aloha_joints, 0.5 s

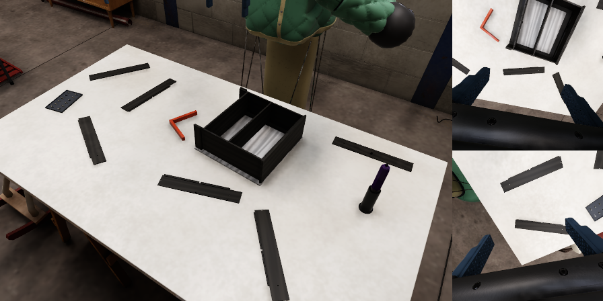R joints 46 96 -33 123 -72 94 -43, 522 -541 1181, 1 15 -99, 96 -27 -3, 110. L joints 97 35 -66 105 104 -115 74, 693 100 1340, 0 0 -100, 0 100 0, 110. Torso joints 711. Base. Camera 1524 628 1758, -59 -38 -71, -54 84 0
[1.693, 0.613, -1.150, 1.836, 1.810, -2.010, 1.297, 1.00, 0.804, 1.674, -0.574, 2.145, -1.260, 1.639, -0.757, 1.00, 0.711, 0.000, 0.000, 0.000]

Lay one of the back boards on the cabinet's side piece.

[1.693, 0.613, -1.150, 1.837, 1.810, -2.010, 1.298, 1.00, 0.821, 1.577, -0.621, 2.175, -1.331, 1.637, -0.216, 1.00, 0.711, 0.000, 0.000, 0.000]
